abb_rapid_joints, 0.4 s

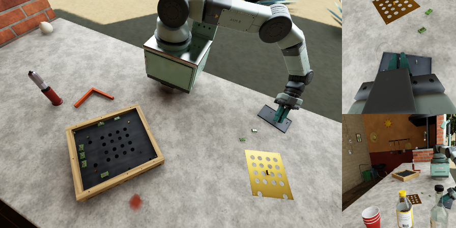R joints -105 85 3 50 -55 74 136, 4 568 29, 78 0 -63, 0 -100 0, 11. Camera 604 231 644, -51 -19 -84, -44 89 6
MoveAbsJ [-104.5,85.2,3.0,50.5,-54.8,73.9,136.1], vmax, fine, tool0;
g_MoveTo 11.1;

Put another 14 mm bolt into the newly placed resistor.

MoveAbsJ [-104.8,85.8,2.8,50.0,-55.1,73.8,136.2], vmax, fine, tool0;
